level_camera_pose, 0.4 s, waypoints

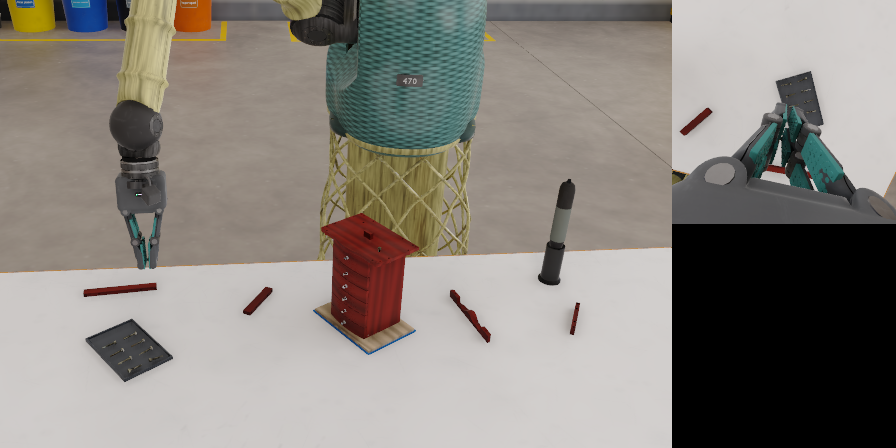R -312 678 1089, 4 97 -23, -99 0 -17, 6. Base. Camera 854, 1 49 87, 100 -3 0
R422669522504597477401500483006 B500500500

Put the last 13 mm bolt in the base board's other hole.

R438658527525589462415501447003
